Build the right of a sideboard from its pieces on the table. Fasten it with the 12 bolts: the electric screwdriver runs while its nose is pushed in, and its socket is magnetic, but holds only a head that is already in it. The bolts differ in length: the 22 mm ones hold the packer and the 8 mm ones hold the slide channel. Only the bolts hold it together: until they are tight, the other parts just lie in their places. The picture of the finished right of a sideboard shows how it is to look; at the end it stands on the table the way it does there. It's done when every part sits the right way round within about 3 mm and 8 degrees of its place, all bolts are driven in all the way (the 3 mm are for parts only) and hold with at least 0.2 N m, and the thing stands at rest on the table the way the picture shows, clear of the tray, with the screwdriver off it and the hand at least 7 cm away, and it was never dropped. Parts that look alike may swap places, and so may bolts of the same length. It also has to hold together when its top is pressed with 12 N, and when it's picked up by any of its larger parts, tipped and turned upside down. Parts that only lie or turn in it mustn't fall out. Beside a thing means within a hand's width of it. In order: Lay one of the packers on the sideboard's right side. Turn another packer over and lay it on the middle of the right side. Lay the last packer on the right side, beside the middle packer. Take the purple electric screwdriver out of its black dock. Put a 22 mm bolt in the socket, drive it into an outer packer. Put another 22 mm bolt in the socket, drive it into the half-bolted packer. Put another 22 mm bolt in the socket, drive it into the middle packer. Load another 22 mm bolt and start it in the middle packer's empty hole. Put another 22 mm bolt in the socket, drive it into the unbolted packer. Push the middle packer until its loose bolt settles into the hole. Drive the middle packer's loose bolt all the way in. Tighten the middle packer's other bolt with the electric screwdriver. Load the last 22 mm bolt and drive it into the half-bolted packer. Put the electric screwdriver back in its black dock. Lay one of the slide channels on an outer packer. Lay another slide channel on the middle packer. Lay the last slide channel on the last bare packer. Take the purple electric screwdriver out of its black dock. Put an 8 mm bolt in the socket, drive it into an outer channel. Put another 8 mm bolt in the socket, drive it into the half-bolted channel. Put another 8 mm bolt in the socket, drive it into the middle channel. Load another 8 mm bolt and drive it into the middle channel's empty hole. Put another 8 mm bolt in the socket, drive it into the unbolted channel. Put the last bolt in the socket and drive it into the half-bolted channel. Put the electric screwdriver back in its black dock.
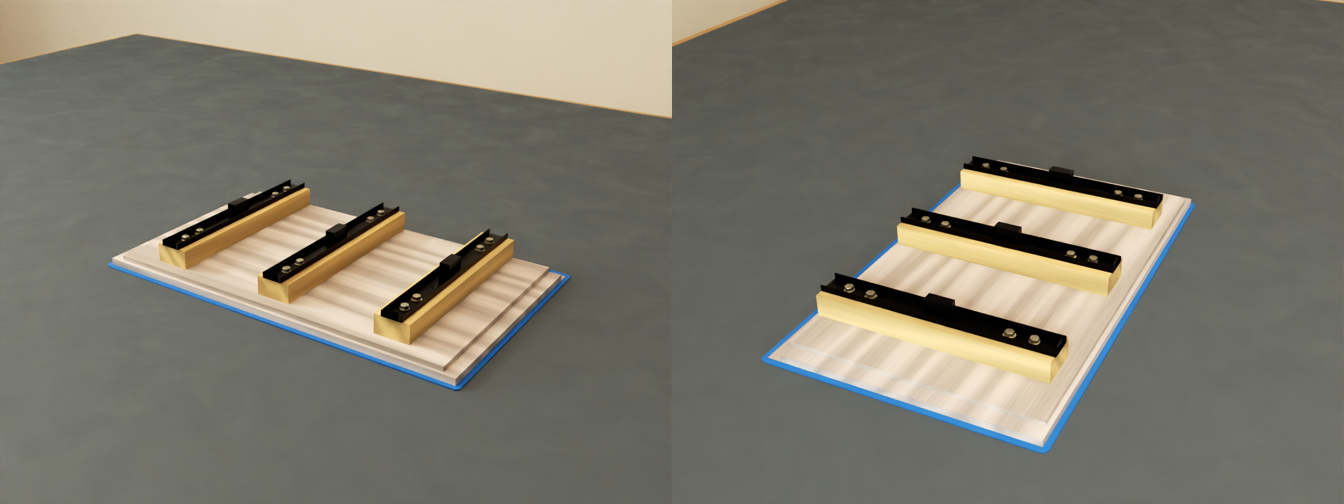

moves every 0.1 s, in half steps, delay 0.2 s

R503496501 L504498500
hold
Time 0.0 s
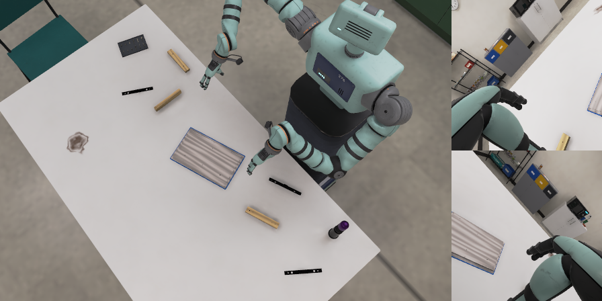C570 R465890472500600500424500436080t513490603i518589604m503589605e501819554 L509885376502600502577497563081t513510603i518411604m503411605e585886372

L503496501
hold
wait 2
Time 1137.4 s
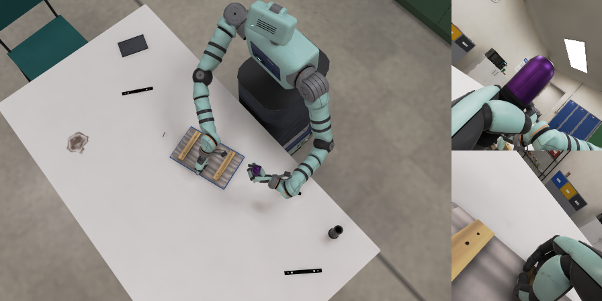C570 R447974399500600500436500423000t515531591i516548591m506536563e451908489 L502920388454486588587513548000t531447587i516472562m505473561e587946421

hold
hold
hold
hold
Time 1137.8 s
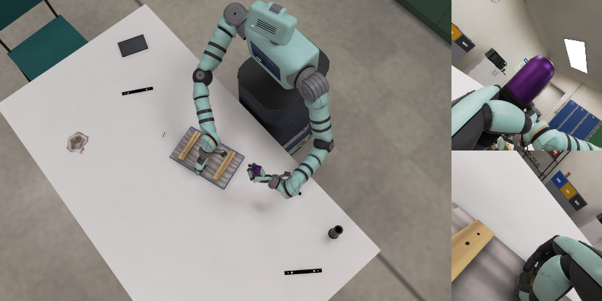C570 R447974399500600500436500423000t515531590i515548591m506536563e451908489 L502920388454486588587513548000t531447587i516472562m505473561e587946421

hold
Rt500499501i498502502
hold
hold
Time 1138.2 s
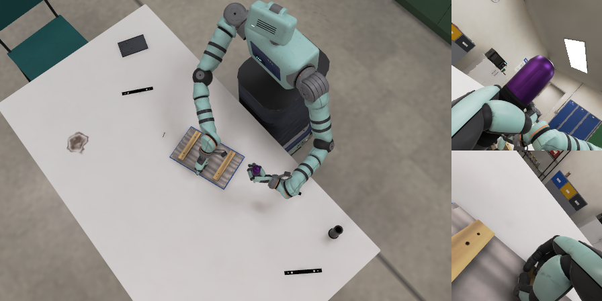C570 R447974399500600500436500423000t515531590i515548591m506536563e451908489 L502920388454486588587513548000t531447587i516472562m505473561e587946421

hold
hold
Rt499500500
hold
hold
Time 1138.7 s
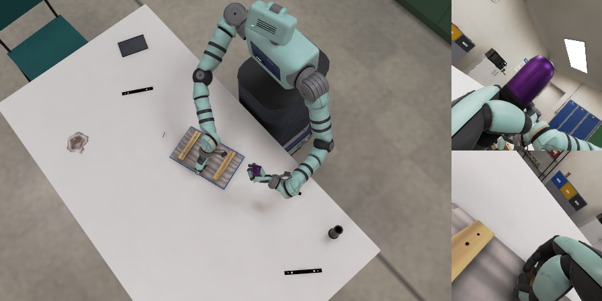C570 R447974399500600500436500423000t515530591i515548592m506536562e451908489 L502920388454486588587513548000t531447587i516472562m505473561e587946421

hold
Ri498503501
hold
Rt500501499
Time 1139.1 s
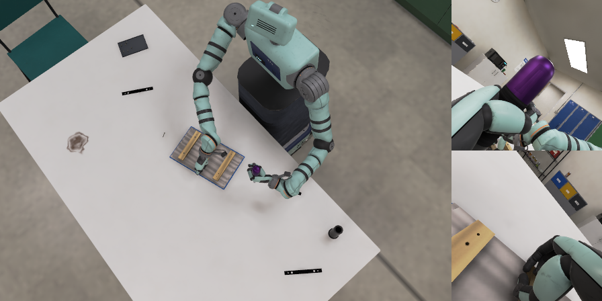C570 R447974399500600500436500423000t514530591i515548592m506536562e451908489 L502920388454486588587513548000t531447587i516472562m505473561e587946421

Li501490481
Ri498503501
hold
hold
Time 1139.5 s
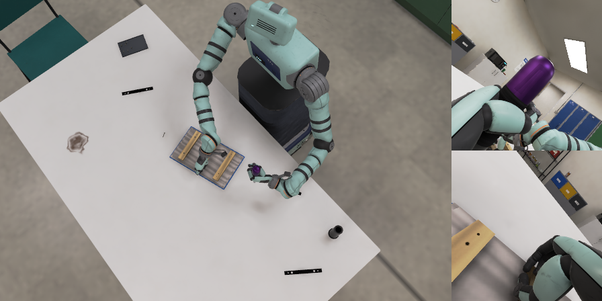C570 R447974399500600500436500423000t515531590i515548592m506536563e451908489 L502920388454486588587513548000t531447587i516472562m505473561e587946421

hold
hold
Rt500500501
hold
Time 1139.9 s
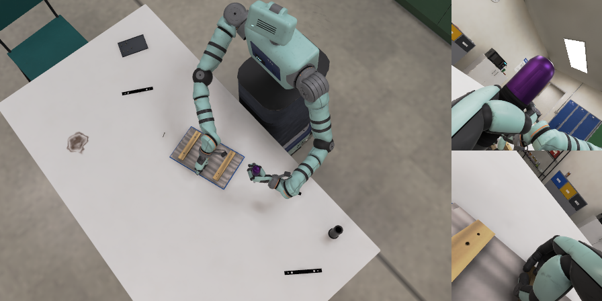C570 R447974399500600500436500423000t515531590i515548592m506536563e451908489 L502920388454486588587513548000t531447587i516472562m505473561e587946421

hold
hold
hold
hold
